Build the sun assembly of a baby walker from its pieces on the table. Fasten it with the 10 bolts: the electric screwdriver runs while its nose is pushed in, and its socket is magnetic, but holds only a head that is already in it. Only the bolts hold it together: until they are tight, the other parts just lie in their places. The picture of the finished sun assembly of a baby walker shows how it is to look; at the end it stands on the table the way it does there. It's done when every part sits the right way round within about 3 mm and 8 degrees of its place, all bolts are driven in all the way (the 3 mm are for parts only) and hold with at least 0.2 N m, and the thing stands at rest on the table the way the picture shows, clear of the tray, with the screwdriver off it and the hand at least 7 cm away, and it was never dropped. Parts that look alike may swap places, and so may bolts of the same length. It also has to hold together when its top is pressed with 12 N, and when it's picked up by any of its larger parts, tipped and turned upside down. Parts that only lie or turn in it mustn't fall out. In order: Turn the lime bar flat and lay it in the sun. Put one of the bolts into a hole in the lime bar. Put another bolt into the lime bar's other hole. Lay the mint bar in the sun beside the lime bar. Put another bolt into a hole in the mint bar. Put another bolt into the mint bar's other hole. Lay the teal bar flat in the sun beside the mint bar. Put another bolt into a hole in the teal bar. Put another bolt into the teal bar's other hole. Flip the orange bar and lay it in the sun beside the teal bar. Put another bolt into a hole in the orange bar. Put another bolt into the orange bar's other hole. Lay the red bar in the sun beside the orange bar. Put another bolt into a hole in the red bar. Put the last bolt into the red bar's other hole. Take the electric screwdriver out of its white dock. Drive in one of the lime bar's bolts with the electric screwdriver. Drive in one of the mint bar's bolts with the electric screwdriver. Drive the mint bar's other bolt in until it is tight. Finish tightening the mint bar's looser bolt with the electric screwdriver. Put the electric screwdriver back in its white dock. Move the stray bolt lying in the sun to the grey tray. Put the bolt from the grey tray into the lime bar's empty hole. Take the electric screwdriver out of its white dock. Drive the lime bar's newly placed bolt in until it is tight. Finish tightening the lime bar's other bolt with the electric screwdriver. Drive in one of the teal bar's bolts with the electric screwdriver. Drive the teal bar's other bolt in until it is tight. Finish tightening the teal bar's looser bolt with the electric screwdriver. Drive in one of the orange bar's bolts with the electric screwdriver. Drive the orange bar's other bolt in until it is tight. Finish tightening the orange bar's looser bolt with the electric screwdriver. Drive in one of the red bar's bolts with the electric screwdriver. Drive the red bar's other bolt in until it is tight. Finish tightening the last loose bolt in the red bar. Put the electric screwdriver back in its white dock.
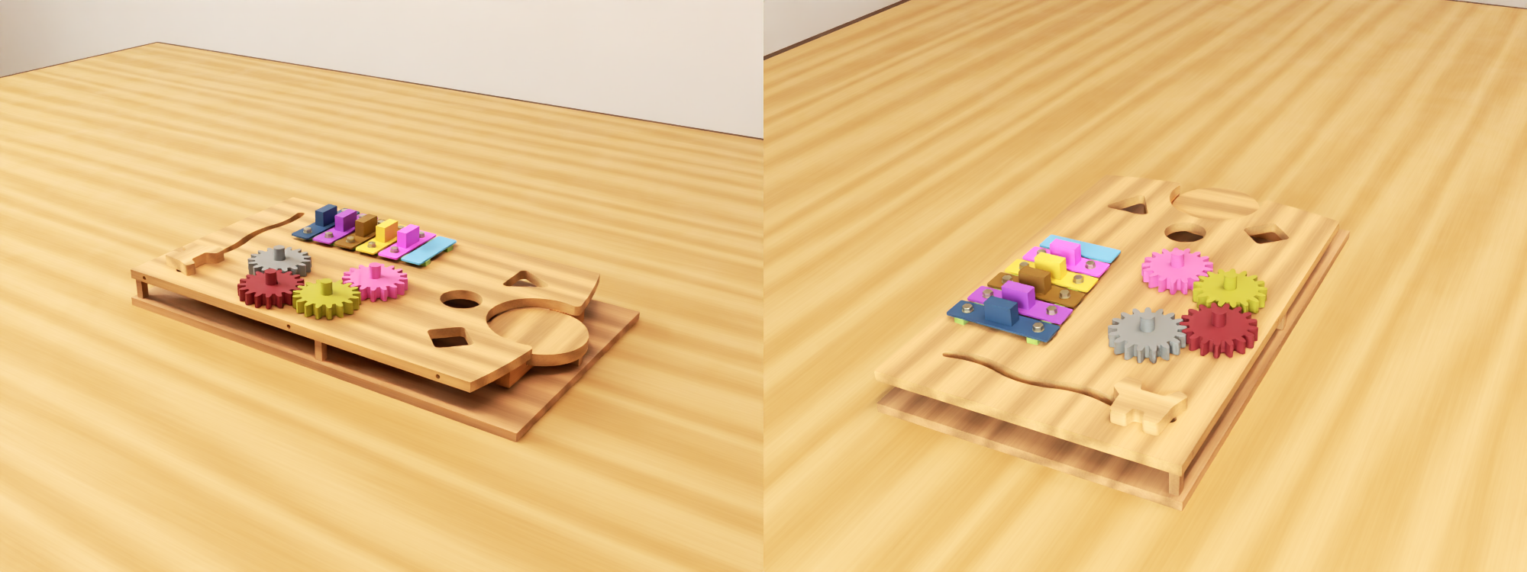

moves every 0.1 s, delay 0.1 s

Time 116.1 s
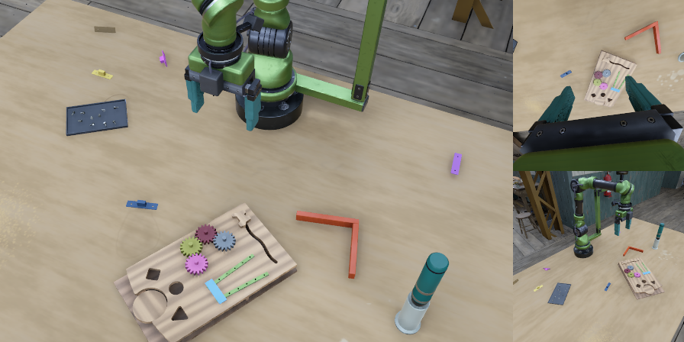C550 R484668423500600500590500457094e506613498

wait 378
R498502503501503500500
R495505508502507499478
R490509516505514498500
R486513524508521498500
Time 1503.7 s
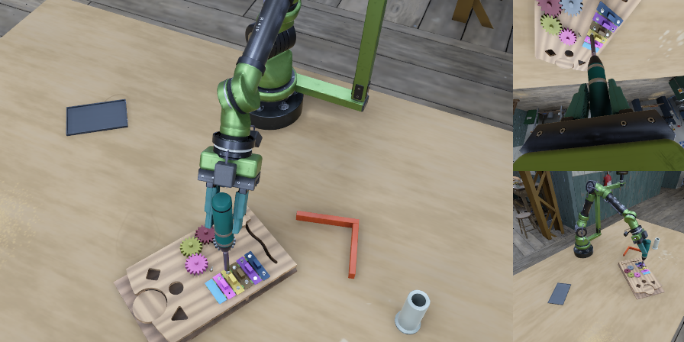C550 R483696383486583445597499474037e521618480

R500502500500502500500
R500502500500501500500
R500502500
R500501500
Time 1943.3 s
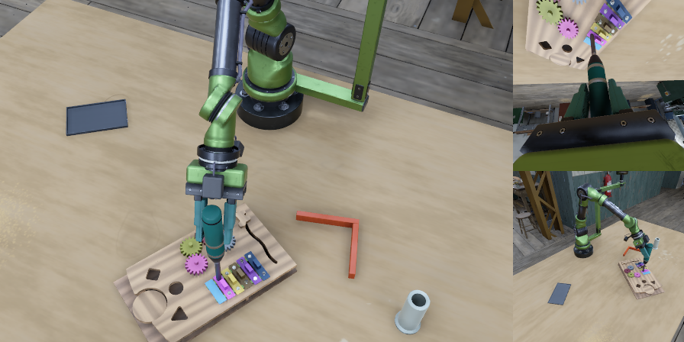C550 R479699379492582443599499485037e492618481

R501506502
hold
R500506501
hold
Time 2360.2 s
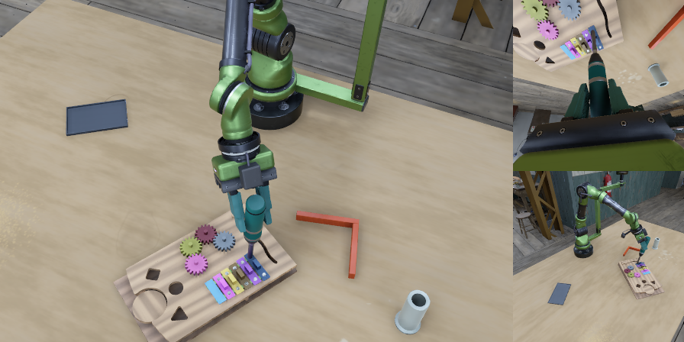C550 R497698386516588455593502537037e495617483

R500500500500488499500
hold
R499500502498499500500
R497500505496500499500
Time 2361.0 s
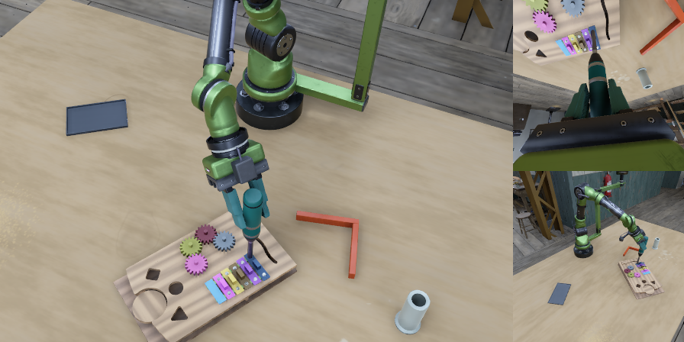C550 R496698388525584452588501547037e493616486

R497499504497513500500
R497499503498515500500
R498500501499516500500
R498500500500517501500
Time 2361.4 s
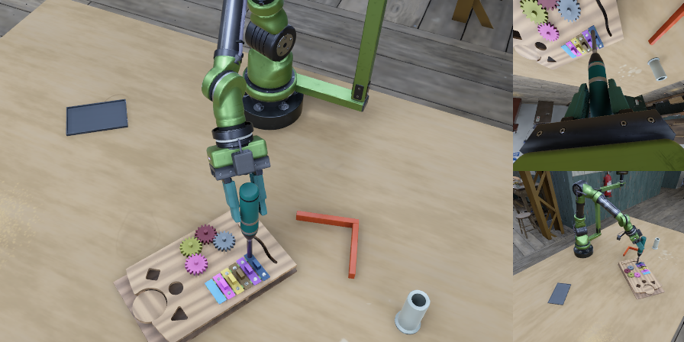C550 R494698390516581443596501528037e498615491

R498500501500517501500
R498500501500517501500
R498500500500517501500
R498500500500517500500
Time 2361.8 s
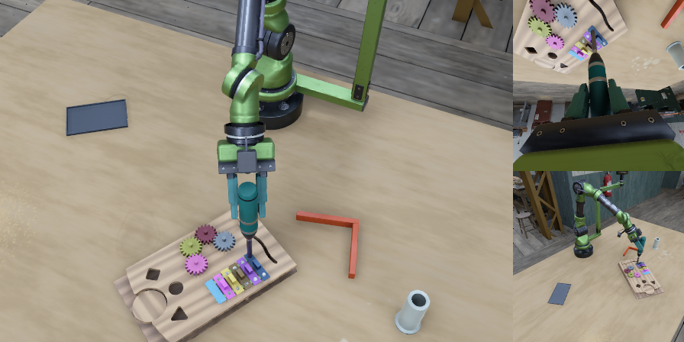C550 R494698390502581441600501506037e502614492

R498500500500512500500
R499500501
R499501501
hold
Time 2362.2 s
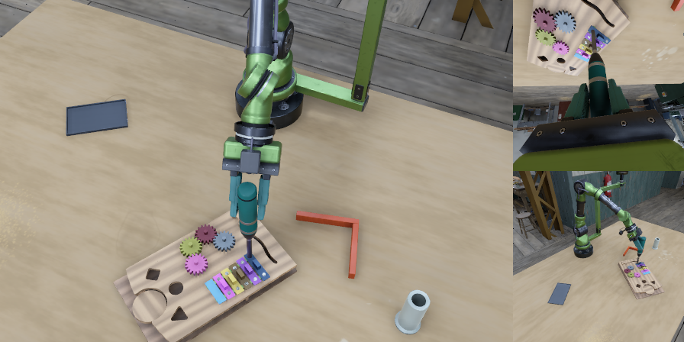C550 R493698390491581442599501486037e504614492

hold
R500501500
hold
hold
hold
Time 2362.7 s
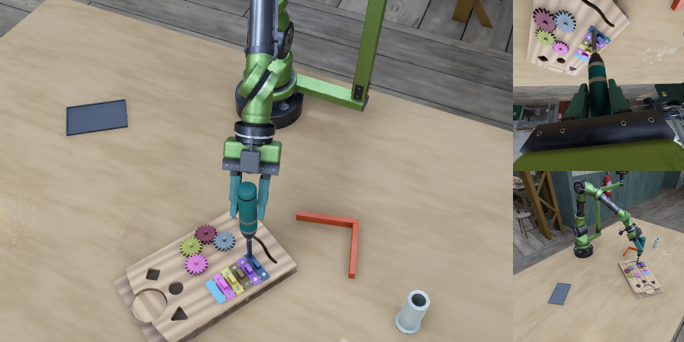C550 R493698390491581442599501486037e504614492

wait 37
R502501501
R503501501
R501501501
R498501500
R499501499
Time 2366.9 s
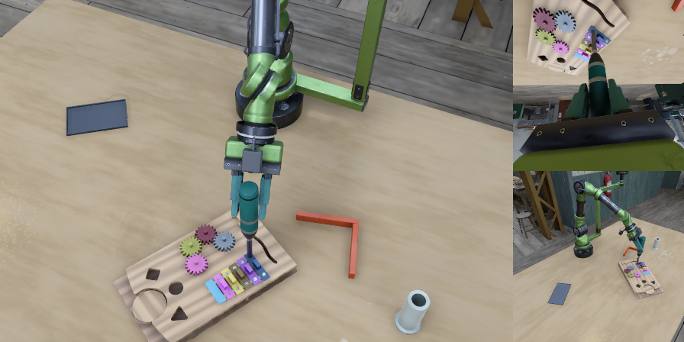C550 R494697391490580442599502486037e505614492

R501501498
R502501499
R501501502
R500501502
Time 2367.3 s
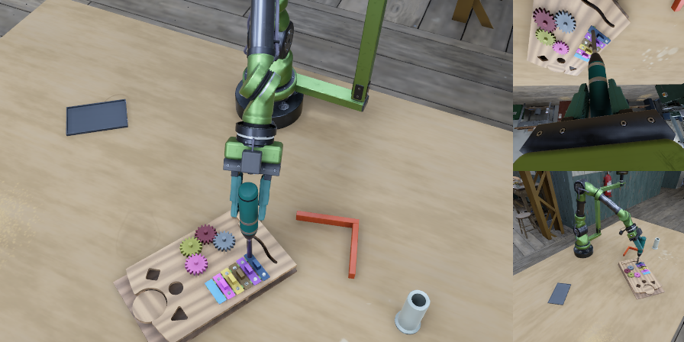C550 R494698390490581442599502486037e504614492

R499502499
R500502498
R502501499
R502500501
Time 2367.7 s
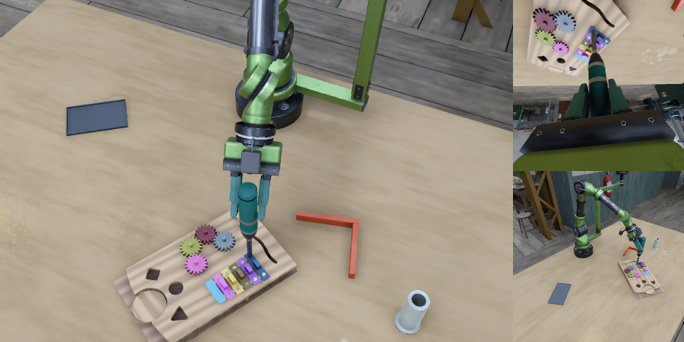C550 R494698390490581442599502486037e504614492

R500501502
R500501502
R502501501
R503502500
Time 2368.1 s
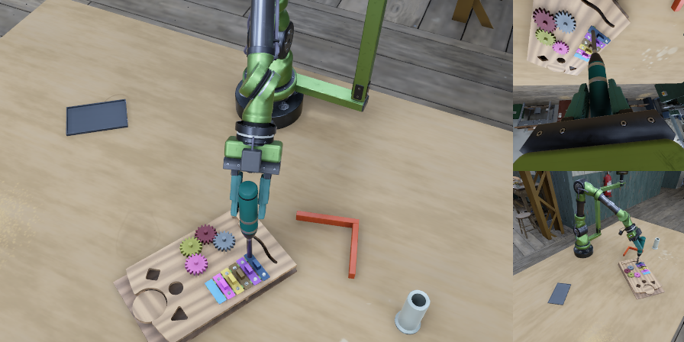C550 R494697391490580441599502486037e505614493

hold
hold
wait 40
R501502500
R500503500
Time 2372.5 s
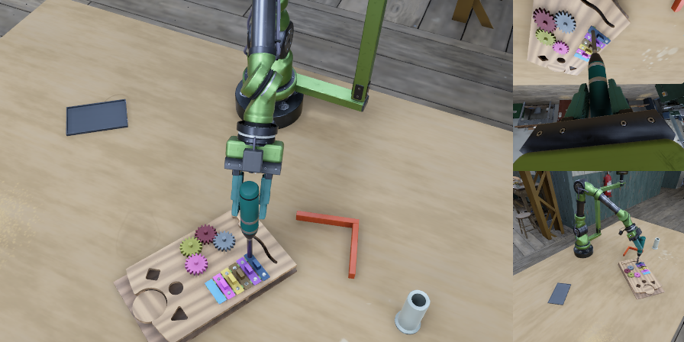C550 R494698391490580441599502486037e505614492

R499504500
R499505501
R500506501
R500506501
